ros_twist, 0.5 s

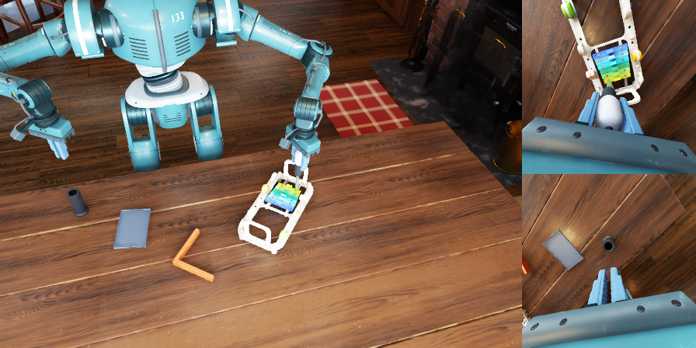R 330 -331 243, 0 0 -100, -56 -83 0, 8. L 460 355 170, 0 0 -100, -95 -31 0, 34. Base. Camera 1309 -23 1074, -66 20 -72, 26 96 2

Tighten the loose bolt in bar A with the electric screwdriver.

right_twist: {linear: {x: 0.000, y: 0.000, z: 0.000}, angular: {x: 0.00, y: 0.00, z: 0.00}}
right_gripper: {position: 0.009}
left_twist: {linear: {x: 0.000, y: 0.000, z: 0.000}, angular: {x: 0.00, y: 0.00, z: 0.00}}
left_gripper: {position: 0.000}
cmd_vel: {linear: {x: 0.000, y: 0.000}, angular: {z: 0.000}}
